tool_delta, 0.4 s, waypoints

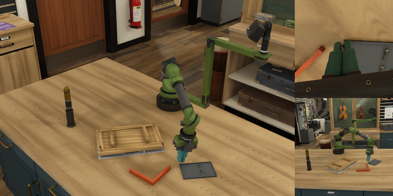R 152 1008 1209, -15 99 5, 95 13 30, 6. Camera 1051, 0 50 87, 100 0 0

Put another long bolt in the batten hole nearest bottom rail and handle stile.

R547472493507522455494
